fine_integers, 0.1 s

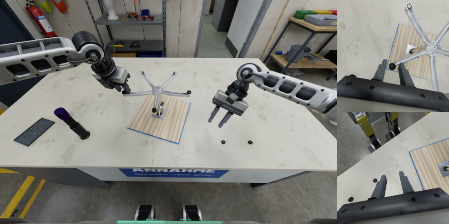R 409 -195 135, -29 33 -90, 44 88 18, 34. L 520 190 214, 33 -9 -94, -26 -96 0, 32. Base. Head 0 50. Camera 117 0 546, 64 0 -77, 0 -100 0
40880,-19534,13514,-5804,-26928,-3747,3441,51972,19030,21415,30205,-4031,5369,3223,0,0,0,15,8726

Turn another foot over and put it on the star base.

40748,-24002,11263,-8281,-25253,-3596,3441,51978,19029,21412,30216,-4022,5365,3223,-8,-1,-3,14,8716
